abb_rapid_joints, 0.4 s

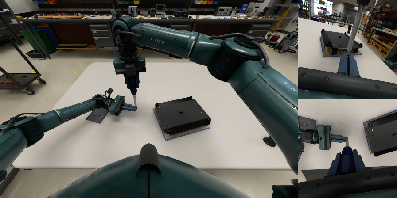R joints 97 -2 -85 67 -85 97 60, 479 70 1006, 0 0 -100, 17 -99 0, 29. L joints 55 36 -81 62 -17 72 -113, 481 79 846, -18 -98 -7, -98 18 0, 3. Torso joints 360. Base. Head 0 45. Camera 111 0 1291, 71 0 -71, 0 -100 0
T_ROB_R: MoveAbsJ [97.3,-1.6,-85.3,67.2,-85.1,97.1,59.8], vmax, fine, tool0;
T_ROB_R: g_MoveTo 28.8;
T_ROB_L: MoveAbsJ [54.8,35.7,-80.6,61.7,-17.1,72.2,-113.1], vmax, fine, tool0;
T_ROB_L: g_MoveTo 2.6;
Set_torso [360.3];
Set_base [0.0,0.0,0.0];
Set_head [0.0,45.0];

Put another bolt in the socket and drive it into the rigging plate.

T_ROB_R: MoveAbsJ [97.1,-2.1,-85.5,65.6,-85.2,97.4,58.7], vmax, fine, tool0;
T_ROB_R: g_MoveTo 0.2;
T_ROB_L: MoveAbsJ [54.8,35.7,-80.5,61.7,-17.0,72.2,-113.2], vmax, fine, tool0;
T_ROB_L: g_MoveTo 5.3;
Set_base [0.0,-0.1,0.0];
Set_head [0.1,45.0];
